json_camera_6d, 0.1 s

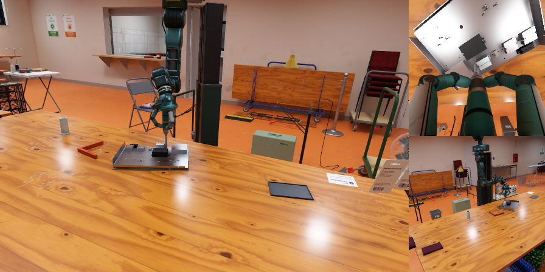R -176 -35 1168, -7 94 33, -53 -31 79, 24, tips 0 -20 136, 18 11 136, -17 10 136. Base. Camera 494, 5 -94 -34
{"arm": {"position": [-0.176, -0.035, 1.168], "rotation": [-0.847, 0.123, -0.517, -0.528, -0.315, 0.789], "gripper": 0.024, "thumb": [0.000, -0.020, 0.136], "index": [0.018, 0.011, 0.136], "middle": [-0.017, 0.010, 0.136]}, "base": [0.000, 0.000, 0.000]}

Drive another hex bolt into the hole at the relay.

{"arm": {"position": [-0.176, -0.036, 1.168], "rotation": [-0.847, 0.123, -0.517, -0.528, -0.315, 0.789], "gripper": 0.009, "thumb": [0.000, -0.005, 0.125], "index": [0.002, -0.006, 0.120], "middle": [-0.007, -0.006, 0.126]}, "base": [0.000, 0.000, 0.000]}
